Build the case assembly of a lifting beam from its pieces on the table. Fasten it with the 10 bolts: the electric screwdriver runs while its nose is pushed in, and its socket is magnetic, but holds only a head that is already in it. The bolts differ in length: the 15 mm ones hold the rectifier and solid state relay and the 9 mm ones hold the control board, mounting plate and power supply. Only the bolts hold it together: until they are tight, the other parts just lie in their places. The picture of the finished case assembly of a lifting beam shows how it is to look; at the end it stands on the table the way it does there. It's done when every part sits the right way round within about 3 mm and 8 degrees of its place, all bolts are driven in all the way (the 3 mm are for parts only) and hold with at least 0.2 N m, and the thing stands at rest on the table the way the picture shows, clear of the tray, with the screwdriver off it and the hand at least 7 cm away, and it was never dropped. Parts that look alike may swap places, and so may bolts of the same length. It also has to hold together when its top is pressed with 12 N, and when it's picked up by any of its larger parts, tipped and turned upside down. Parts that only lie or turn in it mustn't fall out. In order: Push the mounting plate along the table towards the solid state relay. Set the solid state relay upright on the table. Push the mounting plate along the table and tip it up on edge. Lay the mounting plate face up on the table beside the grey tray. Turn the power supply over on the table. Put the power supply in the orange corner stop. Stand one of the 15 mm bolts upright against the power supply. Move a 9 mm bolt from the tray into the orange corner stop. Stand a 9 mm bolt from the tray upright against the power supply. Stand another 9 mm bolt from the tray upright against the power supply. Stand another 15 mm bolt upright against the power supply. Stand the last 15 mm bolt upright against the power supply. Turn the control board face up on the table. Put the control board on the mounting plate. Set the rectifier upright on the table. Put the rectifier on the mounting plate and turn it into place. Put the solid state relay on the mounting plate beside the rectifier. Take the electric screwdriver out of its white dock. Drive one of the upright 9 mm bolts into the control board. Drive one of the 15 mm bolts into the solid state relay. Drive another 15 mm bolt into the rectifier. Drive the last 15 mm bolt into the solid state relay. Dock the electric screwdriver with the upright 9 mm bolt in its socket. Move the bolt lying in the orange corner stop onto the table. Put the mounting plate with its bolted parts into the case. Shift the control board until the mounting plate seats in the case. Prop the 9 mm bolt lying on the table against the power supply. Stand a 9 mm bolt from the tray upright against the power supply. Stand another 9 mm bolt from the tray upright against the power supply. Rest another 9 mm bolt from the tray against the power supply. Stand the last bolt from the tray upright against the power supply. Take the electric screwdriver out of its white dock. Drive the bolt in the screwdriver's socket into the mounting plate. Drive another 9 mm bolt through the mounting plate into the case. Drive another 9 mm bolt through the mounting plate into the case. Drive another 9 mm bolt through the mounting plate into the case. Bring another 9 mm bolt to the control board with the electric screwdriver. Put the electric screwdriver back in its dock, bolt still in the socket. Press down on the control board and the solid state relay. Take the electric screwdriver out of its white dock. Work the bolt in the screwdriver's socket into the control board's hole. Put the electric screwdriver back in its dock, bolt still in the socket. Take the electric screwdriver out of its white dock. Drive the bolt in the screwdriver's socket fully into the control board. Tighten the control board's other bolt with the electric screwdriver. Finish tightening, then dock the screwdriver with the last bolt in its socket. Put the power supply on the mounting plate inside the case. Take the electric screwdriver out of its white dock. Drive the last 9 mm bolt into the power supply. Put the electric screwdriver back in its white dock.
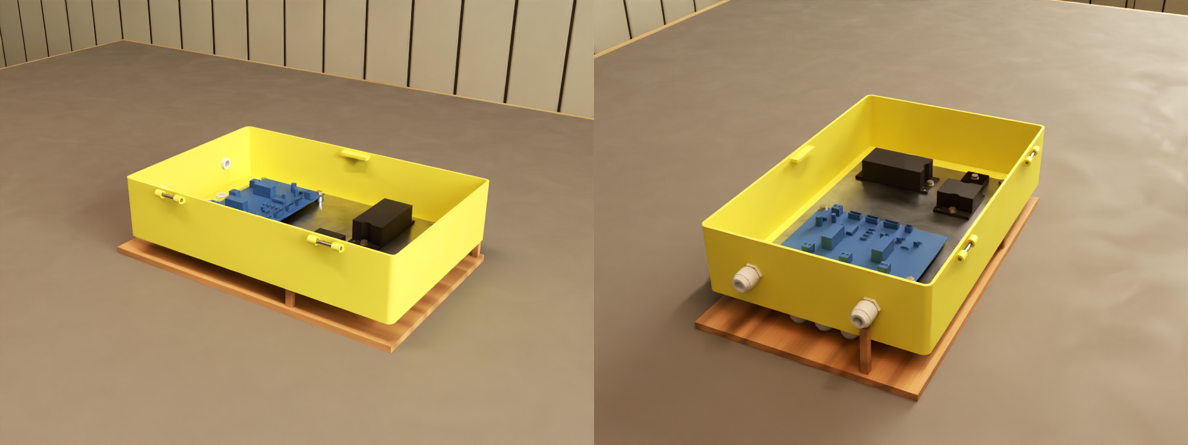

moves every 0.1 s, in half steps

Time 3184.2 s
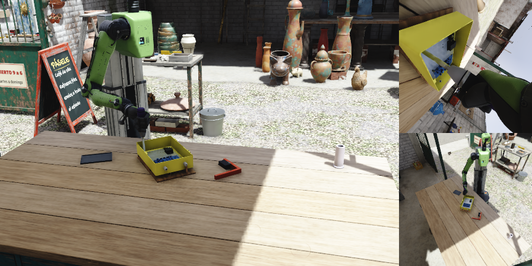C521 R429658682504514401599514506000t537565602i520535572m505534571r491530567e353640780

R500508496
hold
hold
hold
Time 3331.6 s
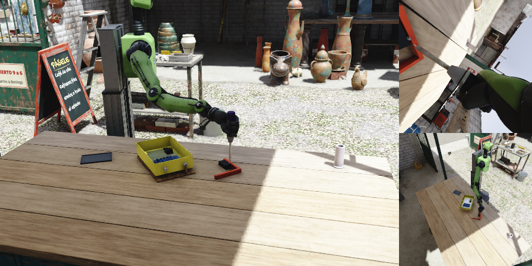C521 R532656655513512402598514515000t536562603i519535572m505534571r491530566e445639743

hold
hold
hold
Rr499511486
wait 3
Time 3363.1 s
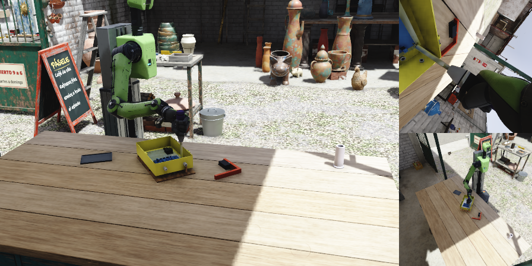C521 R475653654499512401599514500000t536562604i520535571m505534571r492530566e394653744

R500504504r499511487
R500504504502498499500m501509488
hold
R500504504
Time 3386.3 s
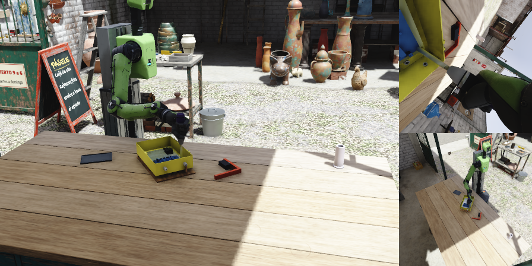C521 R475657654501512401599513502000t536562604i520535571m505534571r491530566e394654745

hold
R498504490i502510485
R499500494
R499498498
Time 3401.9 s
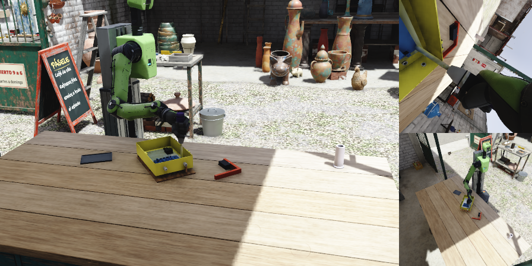C521 R475656654500512401599512502000t536563603i520535571m506534571r491530566e394654744

Rr499511487
hold
hold
Rm500509488
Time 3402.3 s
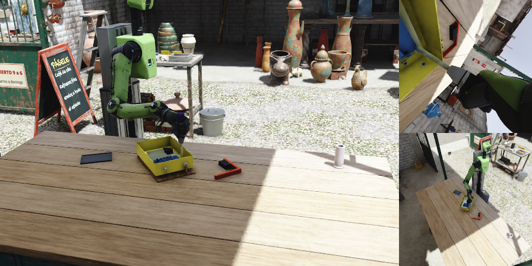C521 R475656654500512401599512502000t536563603i520535571m506534571r491530566e394654744

hold
hold
hold
hold
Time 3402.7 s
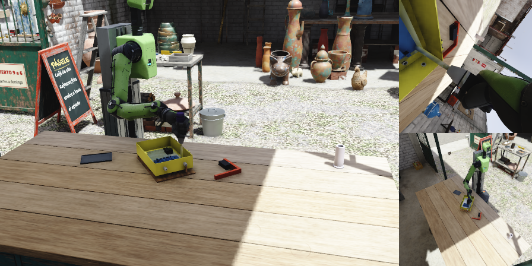C521 R475656654500512401599512502000t536563603i520535571m505534571r491530566e394654744

hold
hold
hold
hold
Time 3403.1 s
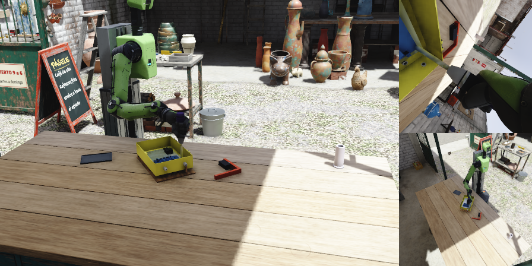C521 R475656654500512401599512502000t536563603i520535571m505534571r491530566e394654744

Rr498511488
hold
hold
hold
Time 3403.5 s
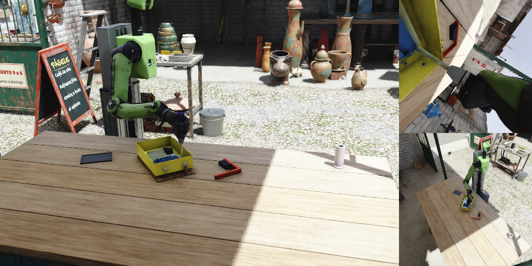C521 R475656654500512401599512502000t536563603i520535571m505534571r491530566e394654744

Rr499511487
hold
hold
hold
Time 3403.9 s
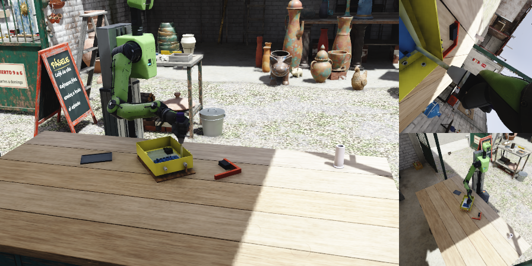C521 R475656654500512401599512502000t536563603i520535571m505534571r491530566e394654744

hold
hold
hold
Rr500511487
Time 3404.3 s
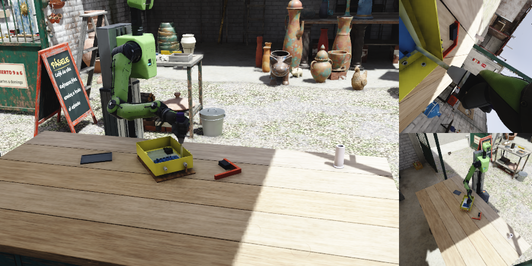C521 R475656654500512401599512502000t536563603i520535571m505534571r491530566e394654744

hold
hold
hold
hold
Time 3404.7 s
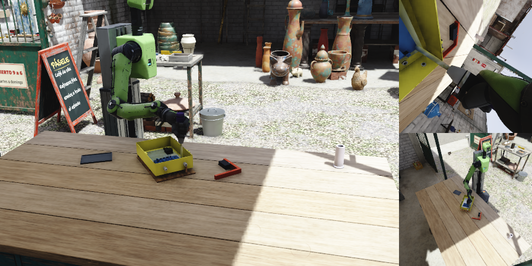C521 R475656654500512401599512502000t536563603i520535571m505534571r491530566e394654744

hold
hold
hold
hold
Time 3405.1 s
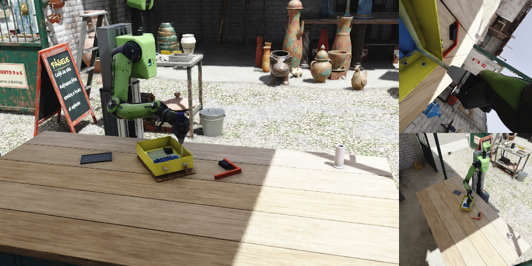C521 R475656654500512401599512502000t536563603i520535571m505534571r491530566e394654744

hold
hold
hold
hold
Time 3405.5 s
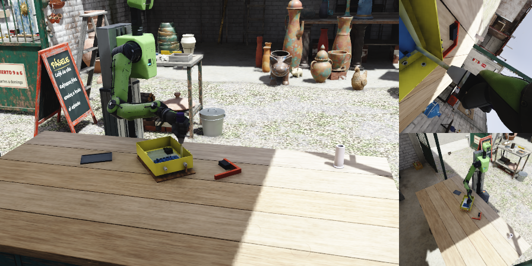C521 R475656654500512401599512502000t536563603i520535571m505534571r491530566e394654744

hold
hold
Rr499510486
hold
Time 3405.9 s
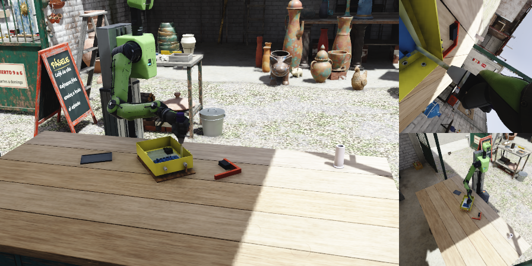C521 R475656654500512401599512502000t536563603i520535571m505534571r491530566e394654744

hold
hold
hold
hold
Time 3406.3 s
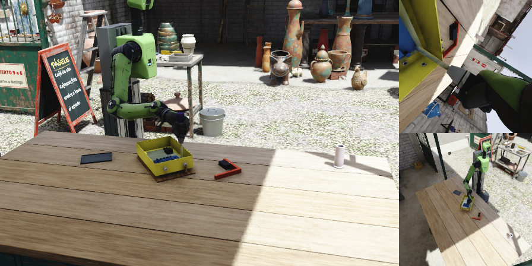C521 R475656654500512401599512502000t536563603i520535571m505534571r491530566e394654744

hold
hold
hold
Ri503511485
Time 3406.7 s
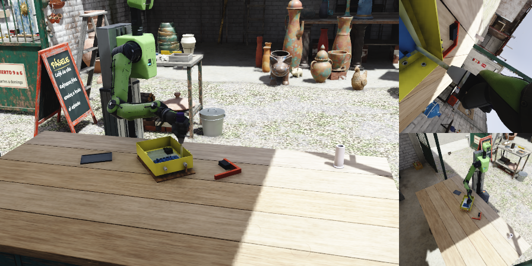C521 R475656654500512401599512502000t536563603i520535571m505534571r491530566e394654744

hold
hold
hold
Ri502511485
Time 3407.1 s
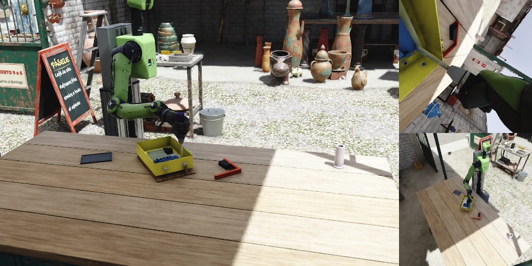C521 R475656654500512401599512502000t536563603i520535571m505534571r491530566e394654744

hold
hold
hold
Rr499511487
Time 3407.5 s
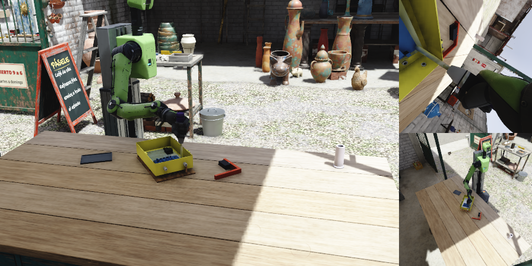C521 R475656654500512401599512502000t536563603i520535571m505534571r491530566e394654744

hold
hold
hold
hold
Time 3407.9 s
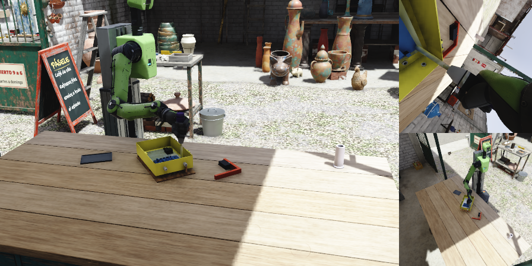C521 R475656654500512401599512502000t536563603i520535571m505534571r491530566e394654744

hold
Ri501511485
hold
hold
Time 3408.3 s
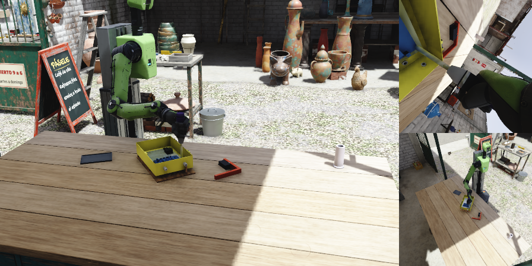C521 R475656654500512401599512502000t536563603i519535571m505534571r491530566e394654744

hold
hold
hold
hold
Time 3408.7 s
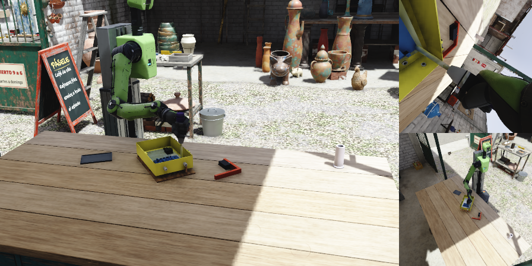C521 R475656654500512401599512502000t536563603i519535571m505534571r491530566e394654744

Ri502511485
hold
hold
hold
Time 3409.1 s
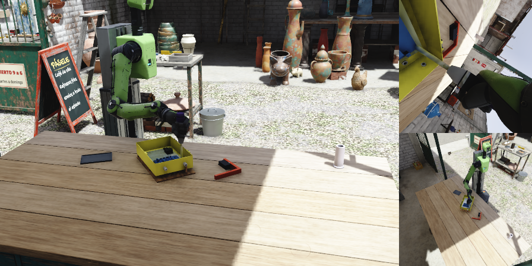C521 R475656654500512401599512502000t536563603i520535571m505534571r491530566e394654744

hold
hold
hold
hold
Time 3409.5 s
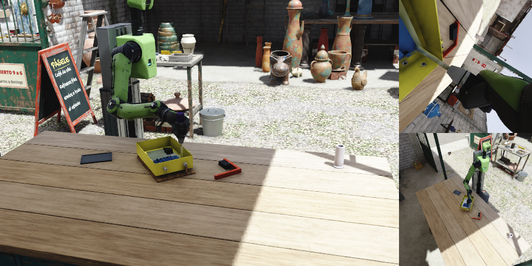C521 R475656654500512401599512502000t536563603i520535571m505534571r491530566e394654744

hold
hold
hold
hold
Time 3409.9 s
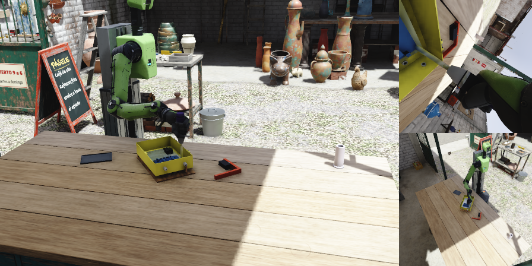C521 R475656654500512401599512502000t536563603i520535571m505534571r491530566e394654744

hold
hold
hold
hold
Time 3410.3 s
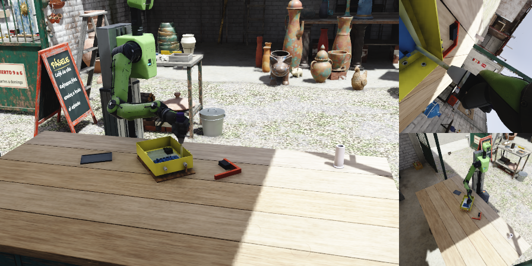C521 R475656654500512401599512502000t536563603i520535571m505534571r491530566e394654744

hold
R497500499
R497498499
R499498498
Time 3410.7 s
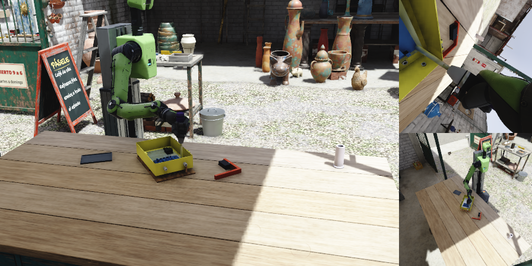C521 R475656654500512401599512502000t536563603i520535571m505534571r491530566e393654744

R499494498
R498492501499500503500r499511487
R497486504
R497484504499500503500
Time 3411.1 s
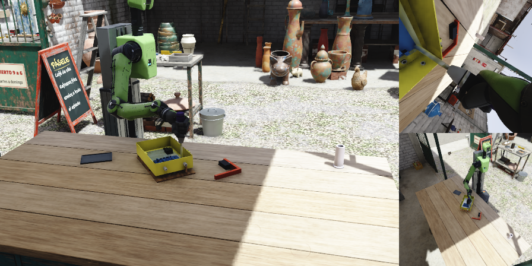C521 R475655654499513401599512501000t536563603i520535571m506534571r491530566e394653744

R499482503
R502482504499502503500
R502482504
R500488504
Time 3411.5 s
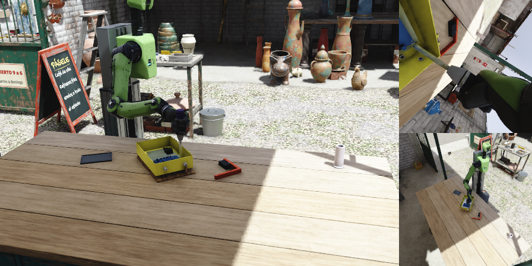C521 R474651653498511401599514499000t536563603i520535571m506534571r491530566e394652743

hold
Rm500509487
R502500504502500499500
hold
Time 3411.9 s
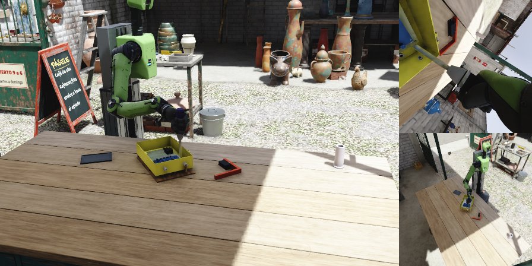C521 R474651653498511401599514499000t536563603i520535571m505534571r491530566e394652743

hold
hold
hold
hold
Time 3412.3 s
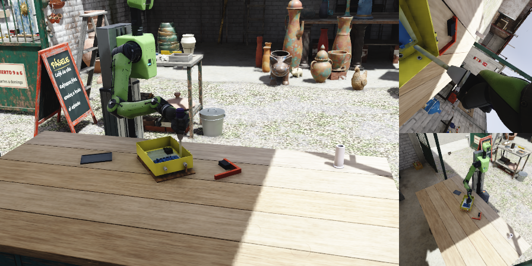C521 R474651653498511401599514499000t536563603i520535571m505534571r491530566e394652743

hold
hold
hold
hold
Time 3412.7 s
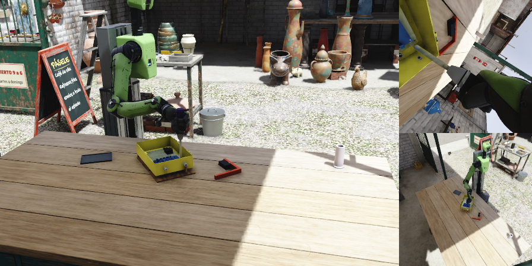C521 R475651653498511401599514499000t536563603i520535571m505534571r491530566e394652743

hold
hold
hold
hold
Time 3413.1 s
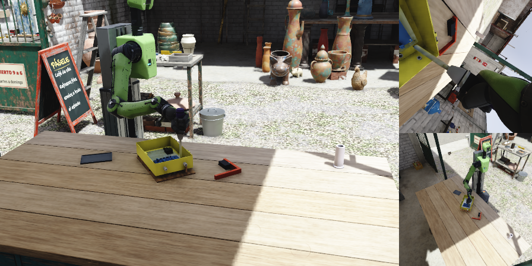C521 R475651653498511401599514499000t536563603i520535571m505534571r491530566e394652743

hold
hold
hold
hold
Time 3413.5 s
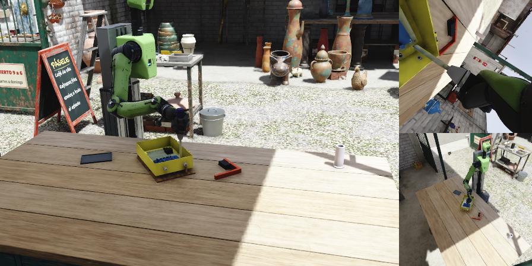C521 R474651653498511401599514499000t536563603i520535571m505534571r491530566e394652743

hold
hold
hold
hold
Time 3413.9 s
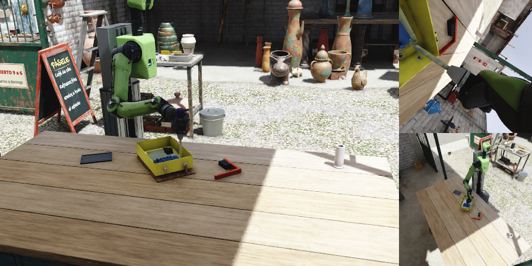C521 R474651653498511401599514499000t536563603i520535571m505534571r491530566e394652743

hold
Rm501509487
hold
hold
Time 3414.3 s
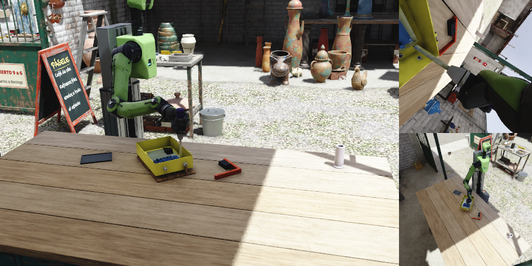C521 R474651653498511401599514499000t536563603i520535571m506534571r491530566e394652743

hold
hold
hold
hold
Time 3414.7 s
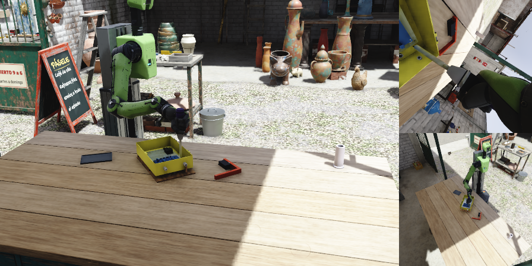C521 R474651653498511401599514499000t536563603i520535571m506534571r491530566e394652743

hold
hold
hold
Rm500509487
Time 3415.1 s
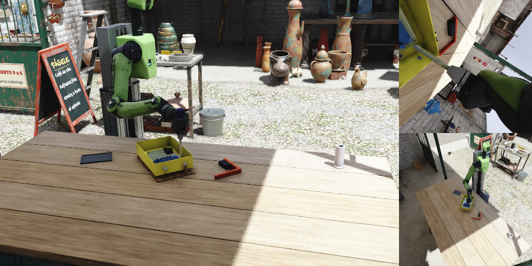C521 R474651653498511401599514499000t536563603i520535571m506534571r491530566e394652743

hold
hold
hold
hold
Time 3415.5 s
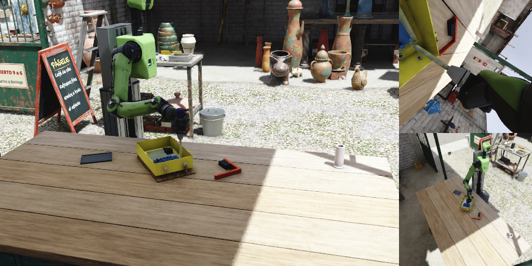C521 R474651653498511401599514499000t536563603i520535571m506534571r491530566e394652743

hold
hold
hold
hold
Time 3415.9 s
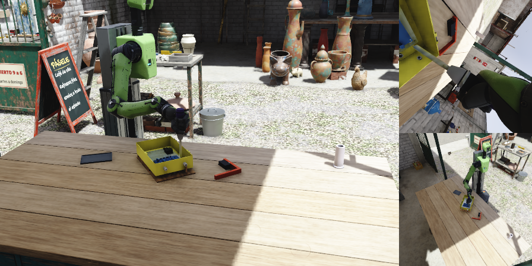C521 R474651653498511401599514499000t536563603i520535571m506534571r491530566e394652743

hold
hold
hold
hold
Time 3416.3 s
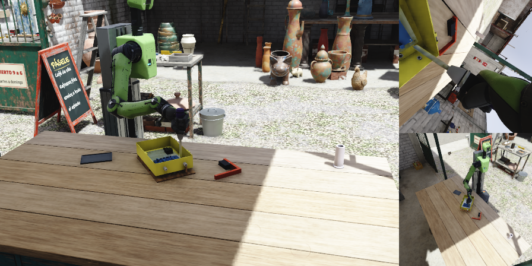C521 R474651653498511401599514499000t536563603i520535571m506534571r491530566e394652743

Rr498511487
hold
Rm500509488
hold
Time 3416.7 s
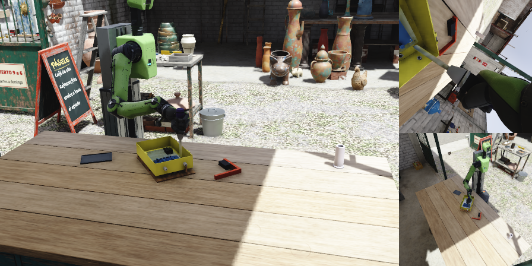C521 R474651653498511401599514499000t536563603i520535571m505534571r491530566e394652743

Rr499511487
hold
hold
Ri503510484
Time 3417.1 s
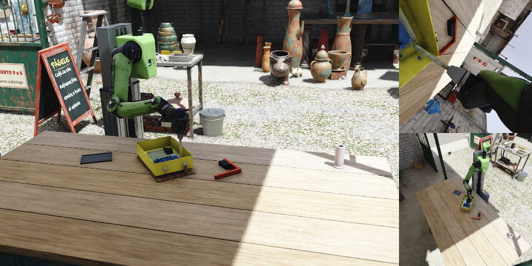C521 R474651653498511401599514499000t536563603i520535571m505534571r491530566e394652743

hold
hold
Rr499511487
hold
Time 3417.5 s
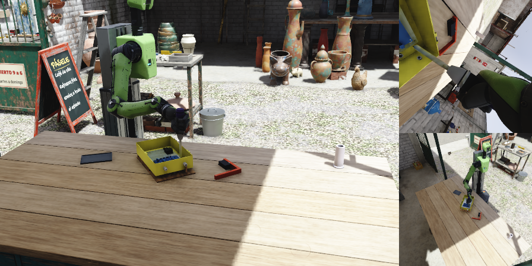C521 R474651653498511401599514499000t536563603i520535571m505534571r491530566e394652743

Ri502511485
hold
hold
hold
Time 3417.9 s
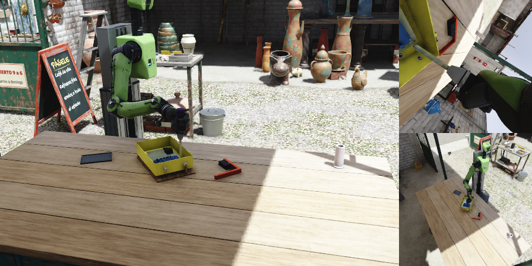C521 R474651653498511401599514499000t536563603i520535571m505534571r491530566e394652743

Rr500511487
hold
hold
hold
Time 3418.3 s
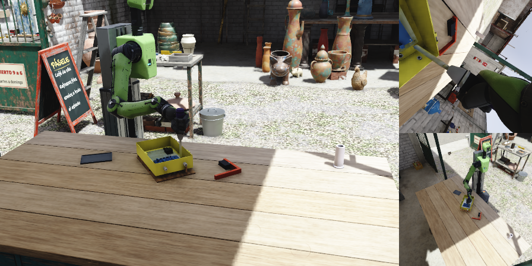C521 R474651653498511401599514499000t536563603i520535571m505534571r491530566e394652743

Ri501511485
hold
hold
Rr499511486
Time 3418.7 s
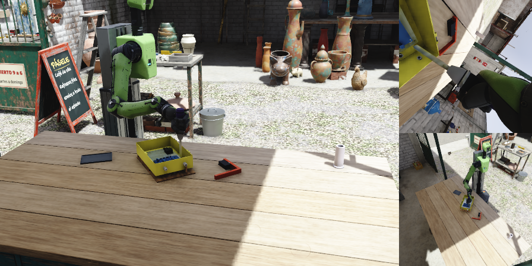C521 R474651653498511401599514499000t536563603i519535571m505534571r491530566e394652743

hold
hold
hold
hold
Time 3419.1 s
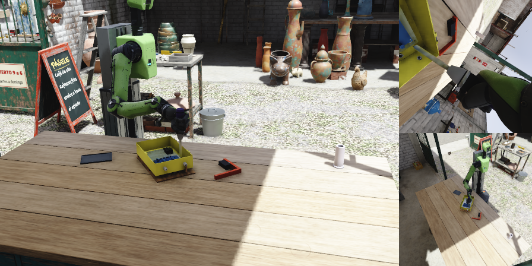C521 R474651653498511401599514499000t536563603i519535571m505534571r491530566e394652743

hold
hold
hold
hold
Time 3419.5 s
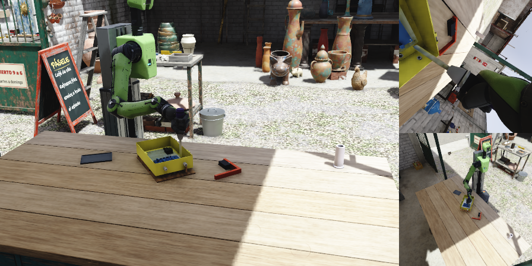C521 R474651653498511401599514499000t536563603i519535571m505534571r491530566e394652743

hold
hold
Ri502511484r498511487
hold
